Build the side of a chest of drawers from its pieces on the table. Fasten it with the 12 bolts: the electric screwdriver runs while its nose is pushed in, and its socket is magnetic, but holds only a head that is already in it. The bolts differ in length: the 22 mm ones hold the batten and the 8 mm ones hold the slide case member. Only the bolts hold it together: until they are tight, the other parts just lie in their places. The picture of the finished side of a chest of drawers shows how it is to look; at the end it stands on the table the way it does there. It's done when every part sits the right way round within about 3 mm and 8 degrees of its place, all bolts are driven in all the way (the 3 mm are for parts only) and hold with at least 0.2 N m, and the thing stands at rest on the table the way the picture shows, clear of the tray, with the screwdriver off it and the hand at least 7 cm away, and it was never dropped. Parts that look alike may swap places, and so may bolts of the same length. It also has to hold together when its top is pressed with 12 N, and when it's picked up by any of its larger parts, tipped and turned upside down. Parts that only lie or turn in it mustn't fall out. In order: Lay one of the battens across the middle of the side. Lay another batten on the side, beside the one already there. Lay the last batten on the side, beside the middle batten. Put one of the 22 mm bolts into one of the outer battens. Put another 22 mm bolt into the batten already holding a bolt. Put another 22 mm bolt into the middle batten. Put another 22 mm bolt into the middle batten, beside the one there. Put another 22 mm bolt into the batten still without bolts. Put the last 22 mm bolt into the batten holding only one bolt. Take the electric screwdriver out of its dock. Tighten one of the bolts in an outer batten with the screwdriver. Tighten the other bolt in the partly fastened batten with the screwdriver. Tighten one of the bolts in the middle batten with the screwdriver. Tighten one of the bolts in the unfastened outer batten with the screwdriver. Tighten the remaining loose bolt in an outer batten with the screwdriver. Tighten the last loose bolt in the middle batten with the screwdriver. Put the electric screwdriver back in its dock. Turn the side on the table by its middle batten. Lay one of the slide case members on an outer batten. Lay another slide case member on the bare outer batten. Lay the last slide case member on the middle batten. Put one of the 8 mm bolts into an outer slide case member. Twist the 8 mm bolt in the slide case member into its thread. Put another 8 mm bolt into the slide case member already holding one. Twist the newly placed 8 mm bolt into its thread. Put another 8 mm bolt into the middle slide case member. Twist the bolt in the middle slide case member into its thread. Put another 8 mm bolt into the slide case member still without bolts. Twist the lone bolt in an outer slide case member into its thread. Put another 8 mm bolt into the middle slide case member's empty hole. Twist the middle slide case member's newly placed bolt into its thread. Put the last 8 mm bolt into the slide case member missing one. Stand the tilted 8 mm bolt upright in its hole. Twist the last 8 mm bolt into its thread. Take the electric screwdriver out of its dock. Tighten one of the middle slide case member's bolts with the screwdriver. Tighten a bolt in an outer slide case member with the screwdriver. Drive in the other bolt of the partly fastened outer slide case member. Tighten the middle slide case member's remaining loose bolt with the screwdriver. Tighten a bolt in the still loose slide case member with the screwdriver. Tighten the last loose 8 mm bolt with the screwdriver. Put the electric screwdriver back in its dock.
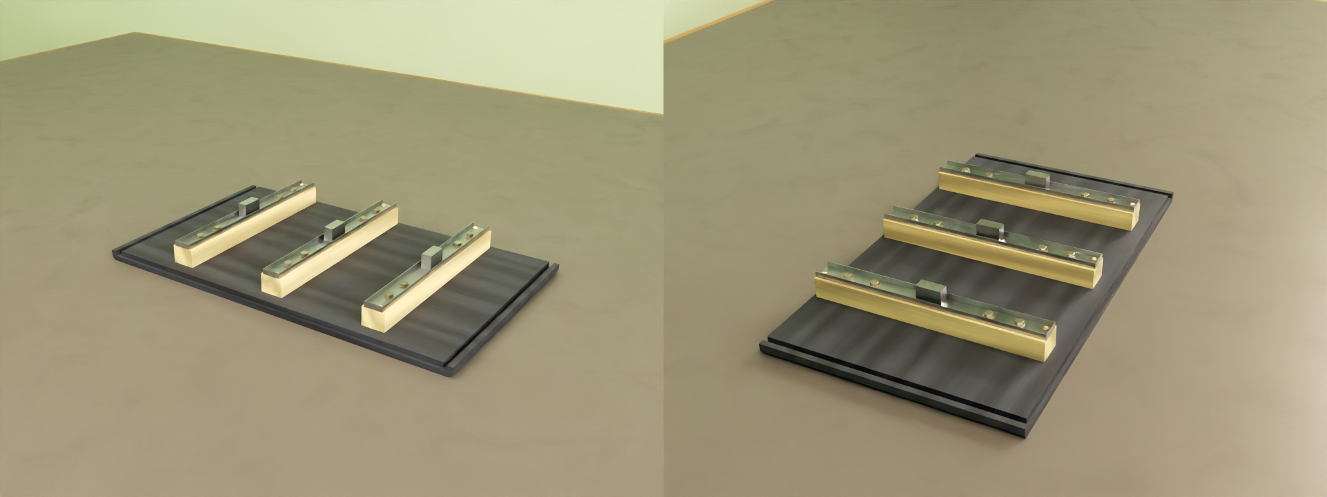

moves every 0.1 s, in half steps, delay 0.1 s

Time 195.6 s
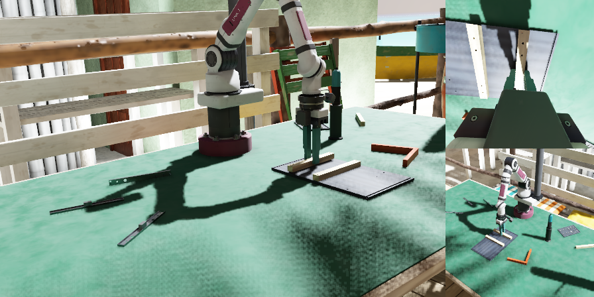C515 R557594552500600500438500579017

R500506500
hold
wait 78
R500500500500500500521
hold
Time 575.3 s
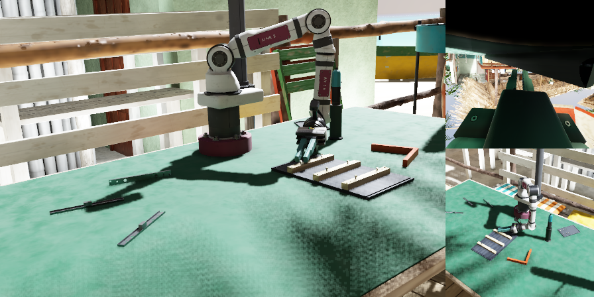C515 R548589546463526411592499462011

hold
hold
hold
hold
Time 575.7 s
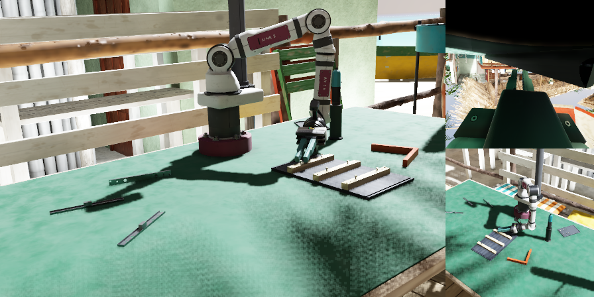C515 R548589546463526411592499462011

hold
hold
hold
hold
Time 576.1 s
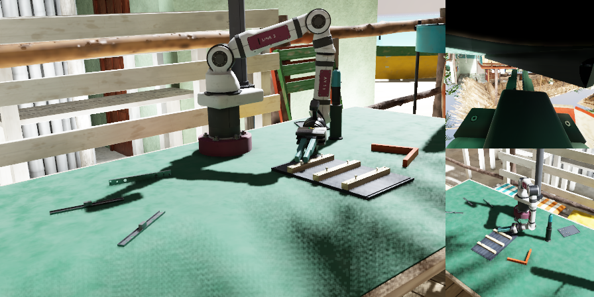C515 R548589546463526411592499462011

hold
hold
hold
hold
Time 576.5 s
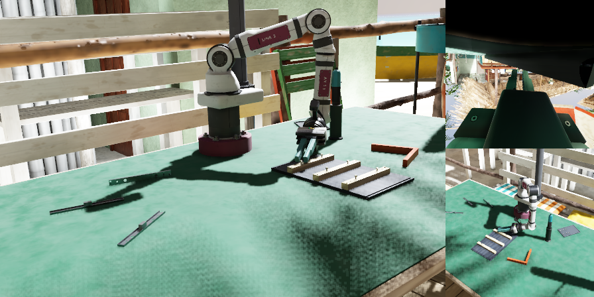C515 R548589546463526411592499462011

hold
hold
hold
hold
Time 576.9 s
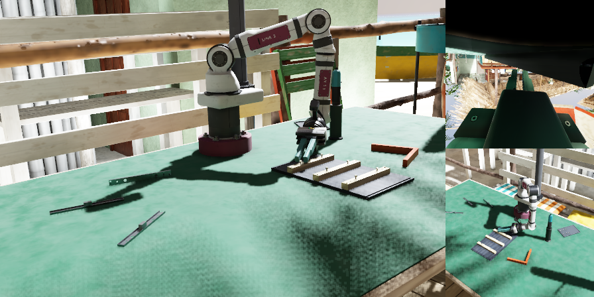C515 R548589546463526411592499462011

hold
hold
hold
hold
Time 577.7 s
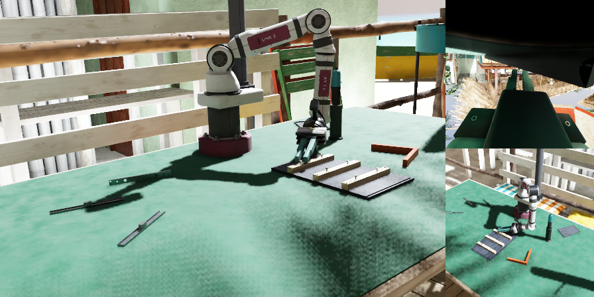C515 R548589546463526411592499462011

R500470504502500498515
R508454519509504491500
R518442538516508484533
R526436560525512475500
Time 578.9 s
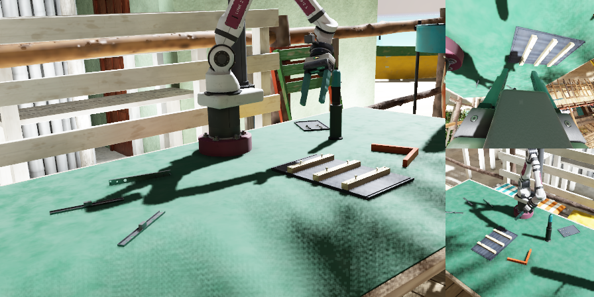C515 R562557582476582449573481435050

R544442596542520461500
R544446596544520459500
R546448596544520459500
R546450596544520461500
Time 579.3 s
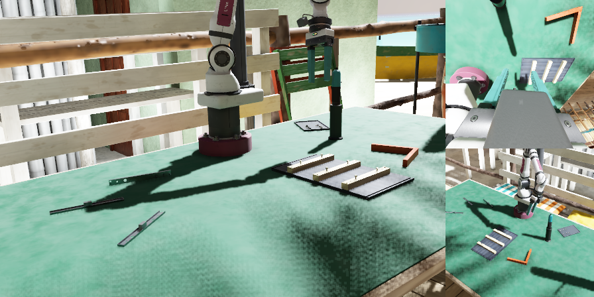C515 R572545602498598478558484420050

R544452596544520461500
R543474586539518466500
R542506572531514473500
R540546550520508482500
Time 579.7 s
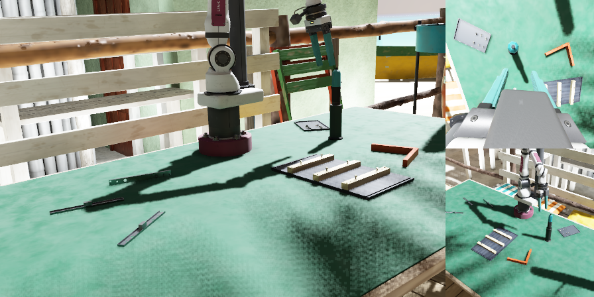C515 R581536622524597505543494410050

R537578530
R534590518
R530586515
R525568509502500498500
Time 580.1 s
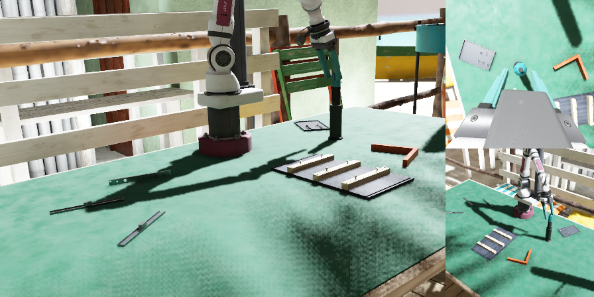C515 R589550630531594512539499408050

R517546504
R508526501
R504510500
hold
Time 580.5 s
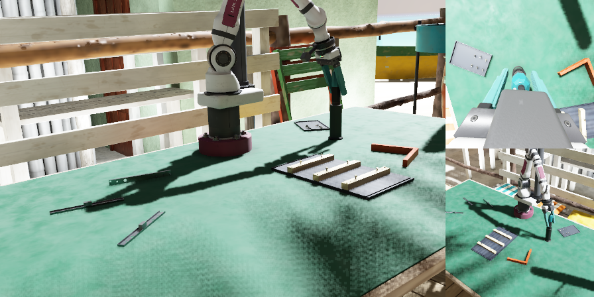C515 R593561631531594513539500408050

hold
hold
hold
hold
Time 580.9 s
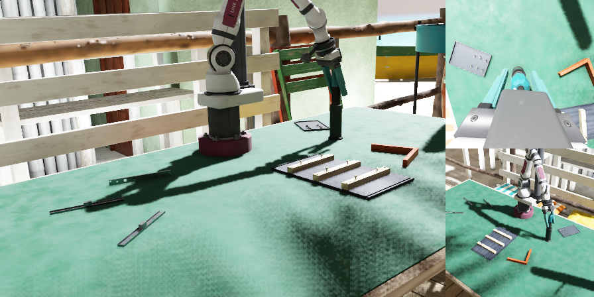C515 R593561631532594513539500408050

hold
hold
hold
hold
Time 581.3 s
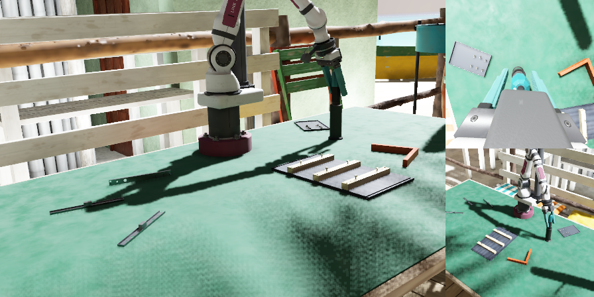C515 R593561631532594513539500408050

hold
hold
hold
hold
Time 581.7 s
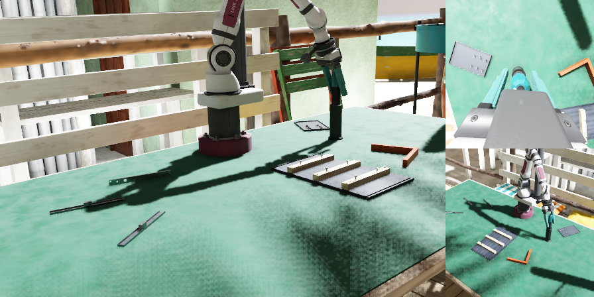C515 R593561631532594513539500408050

hold
hold
hold
hold
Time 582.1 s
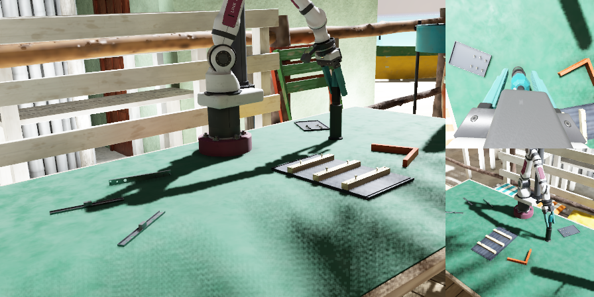C515 R593561631532594513539500408050

hold
hold
R500500500500500500460
R500500500500500500460
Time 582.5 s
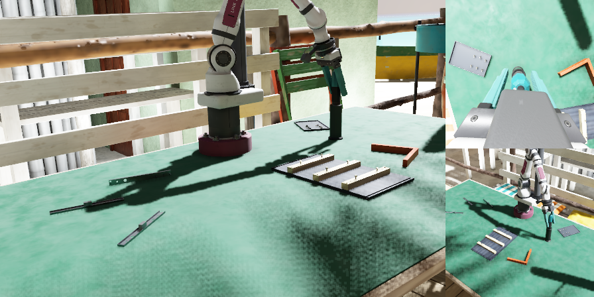C515 R593561631532594513539500408050

R500500500500500500460
R500500500500500500464
hold
hold
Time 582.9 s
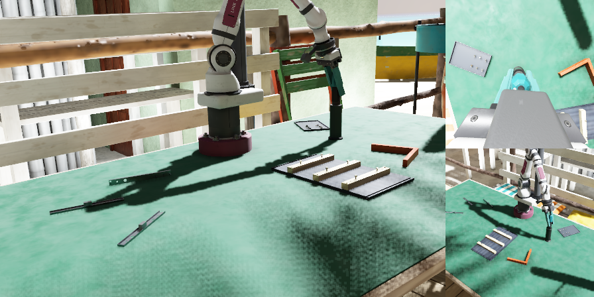C515 R593561631532594513539500408027

hold
hold
hold
hold
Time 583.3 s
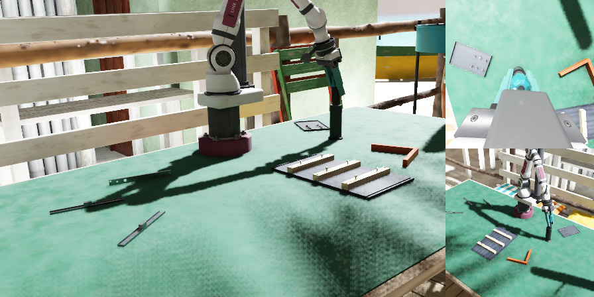C515 R593561631532594513539500408027

hold
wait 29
R500498500
R502484498
R502466498
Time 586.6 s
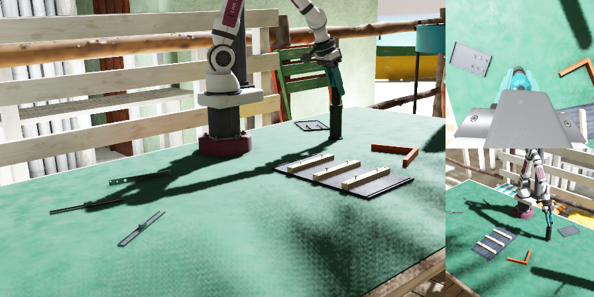C515 R593561631532594513539500408027

R500440500
R500420502
R498406500
R500402500
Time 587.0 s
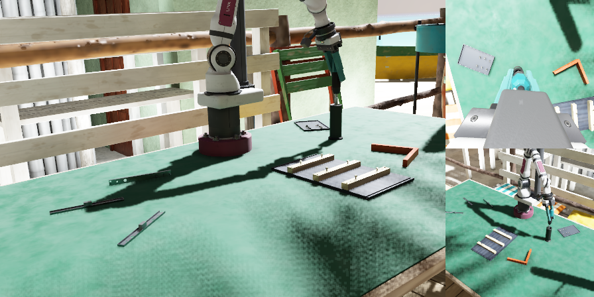C515 R593547631532594513539499408027

R500408500
R502422498
R502448478500508500500
R501474450500520502500
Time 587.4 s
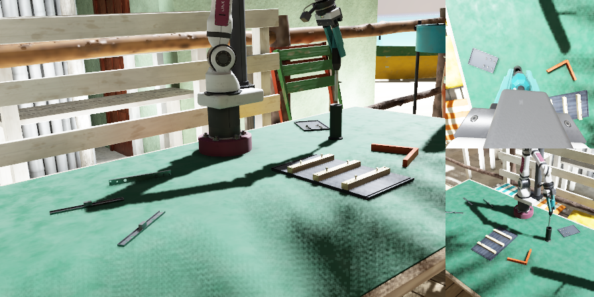C515 R593529630532594512538499408027

R500494422500530502500
R498504402500538500500
R495510394498542500500
R490514392498542500500
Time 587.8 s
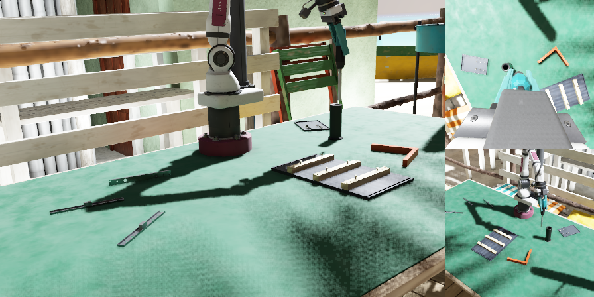C515 R592528612533594506516501401027

R483520393498542500500
R475524394498542500500
R465528397498544500500
R457530400498544502500
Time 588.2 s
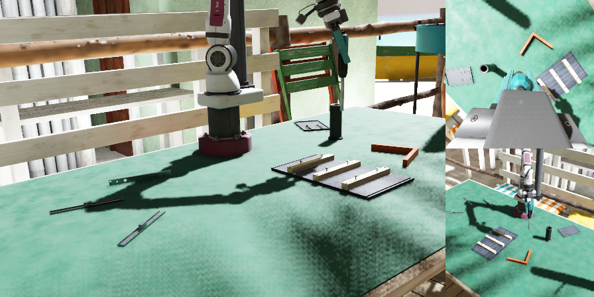C515 R589532593534594498490501401027

R451532403498542502500
R448536405498542502500
R442540412498542502500
R439542420498540502500
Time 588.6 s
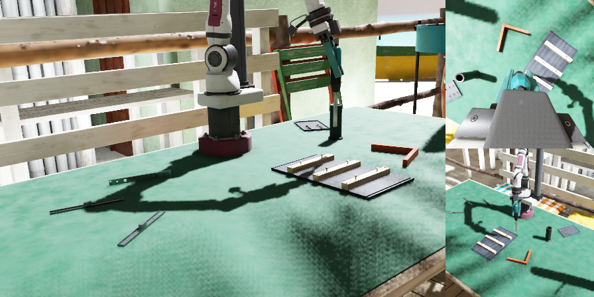C515 R578540570531594487457501410027

R447542433496534502500
R458540448496526500500
R475536471498516500500
R489528489
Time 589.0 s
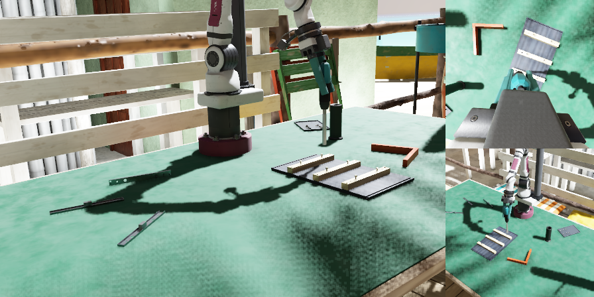C515 R568549557527594479438501421027

R498516498
hold
R500500500
hold
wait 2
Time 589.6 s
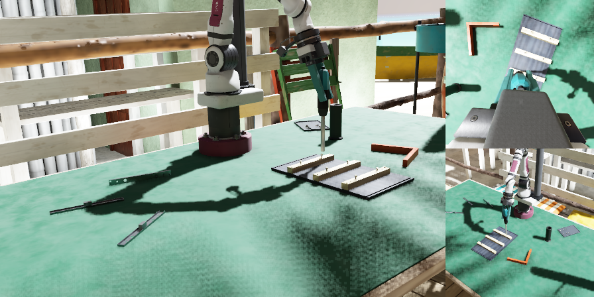C515 R567553556527594478437500422027

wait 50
R498500500
R496506502
R496508502
R498508502
R500508500
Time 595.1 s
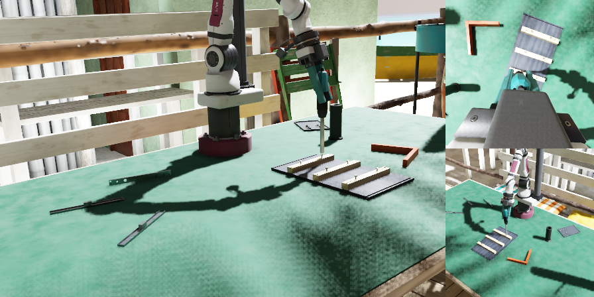C515 R567554557527594478437500422027

R500510500
R500508500
hold
hold
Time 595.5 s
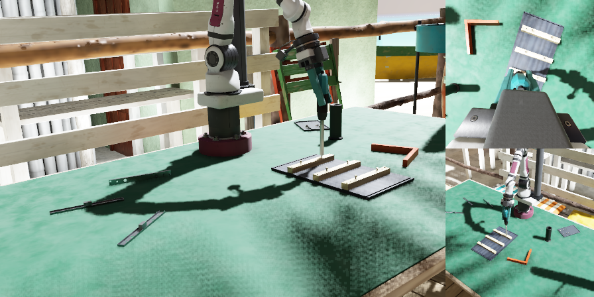C515 R567555557526594479437500422027

hold
hold
hold
hold
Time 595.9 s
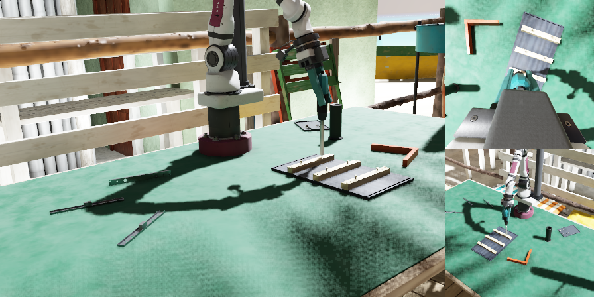C515 R567555557526594479437500422027

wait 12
R500504500
R500506500
R500506500
R500508500
R500508500
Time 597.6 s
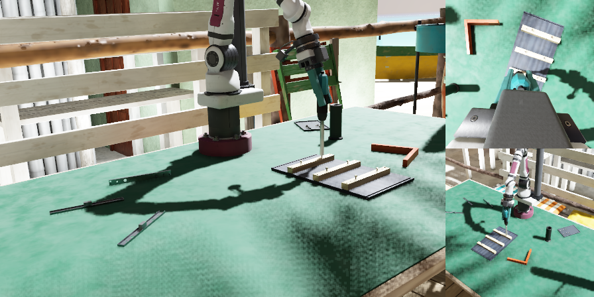C515 R567556557526594479437500422027

R500508500
R500508500
hold
hold
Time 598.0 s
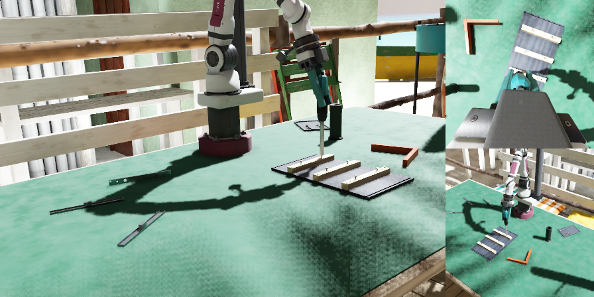C515 R567556557526594479437500422027

R500508500
hold
hold
hold
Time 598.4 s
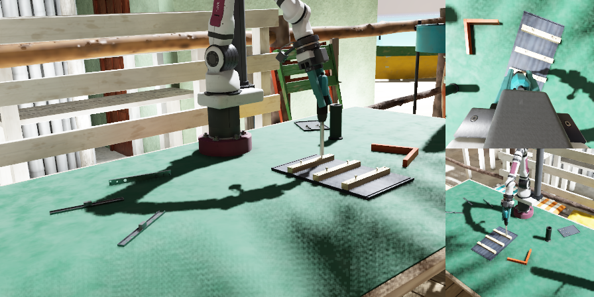C515 R567556557526594479437500422027

hold
hold
hold
hold
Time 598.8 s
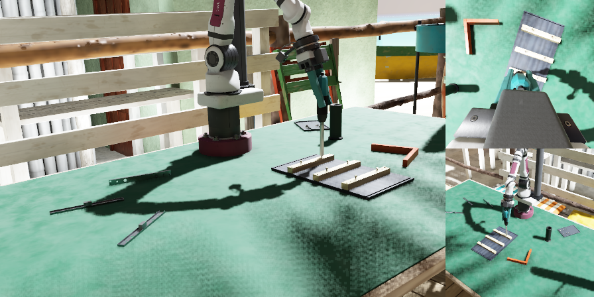C515 R567557557526594479437500422027

hold
R500508502
hold
R500508500
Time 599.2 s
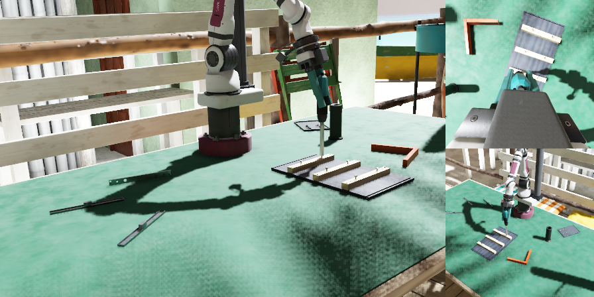C515 R567557557526594479437500422027

hold
hold
R500508500
hold
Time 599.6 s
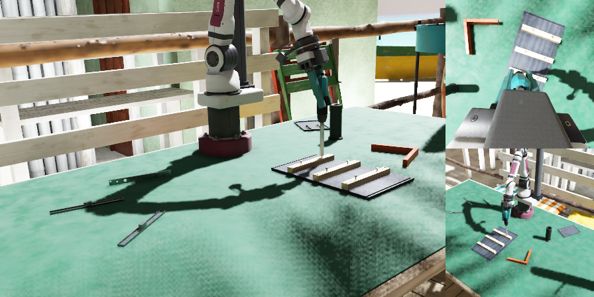C515 R567557557526594478437500422027

hold
R500508500
hold
hold
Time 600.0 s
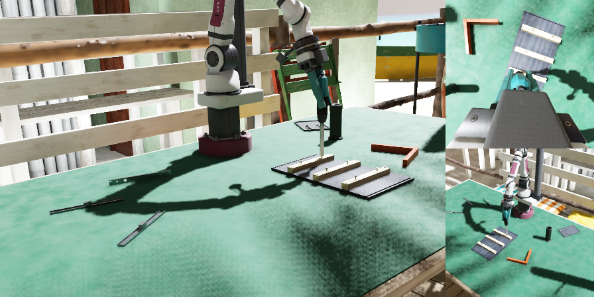C515 R567557557526594479437500422027

hold
R500508500
hold
hold
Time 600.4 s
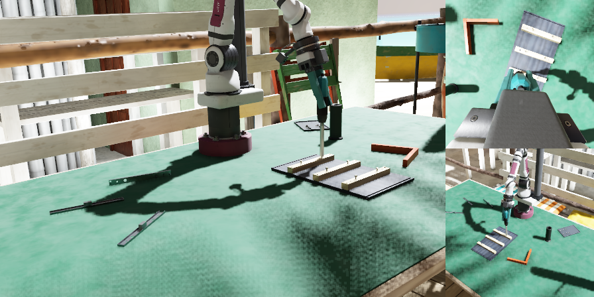C515 R567557557526594479437500422027

hold
hold
hold
hold
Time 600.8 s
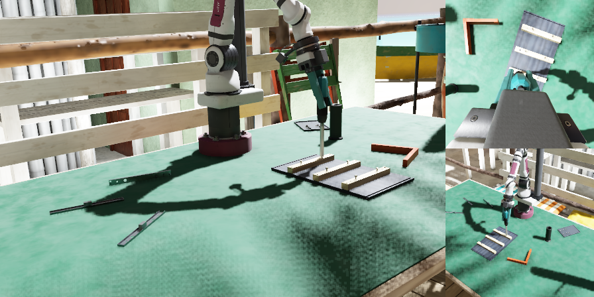C515 R567557557526594479437500422027

hold
hold
hold
R500508500
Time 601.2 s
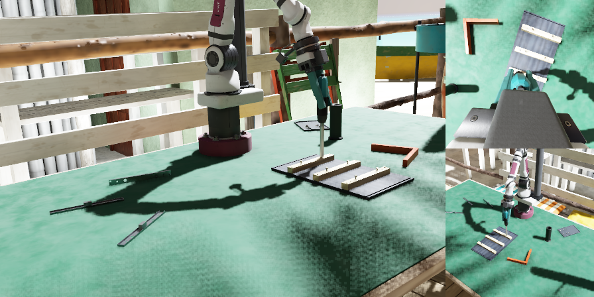C515 R567557557526594479437500422027

hold
hold
hold
hold
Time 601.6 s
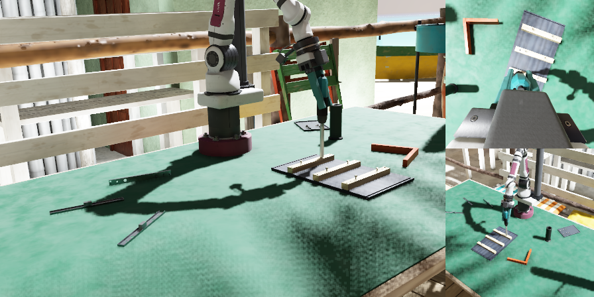C515 R567557557526594479437500422027

hold
hold
hold
hold
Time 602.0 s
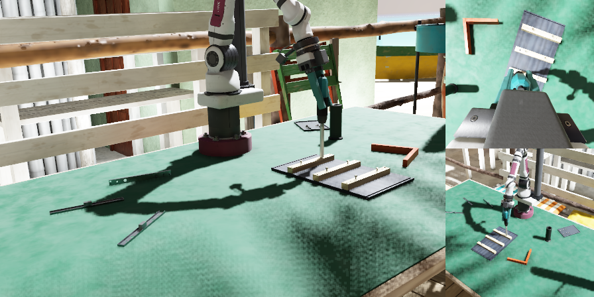C515 R567558557526594479437500422027

hold
hold
hold
R502508500
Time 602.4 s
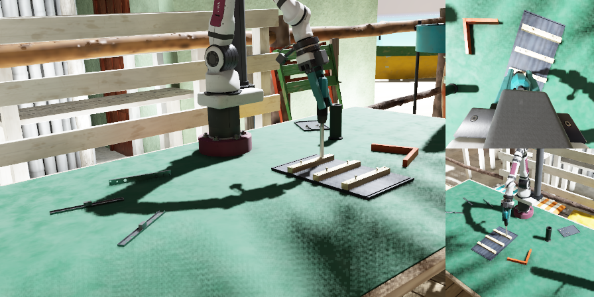C515 R567558557526594479437500422027

hold
hold
hold
R500506500500500500500
